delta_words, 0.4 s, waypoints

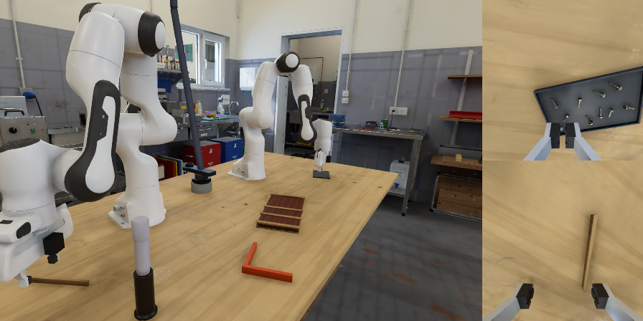R -437 390 551, 0 100 0, 6 0 100, 68. L 467 417 1567, 0 100 -1, 47 1 88, 6. Camera 464, 1 23 97, 100 -2 0

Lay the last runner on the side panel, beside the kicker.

R right 0 L right 8 down 4 away 21 cw 1 open 2
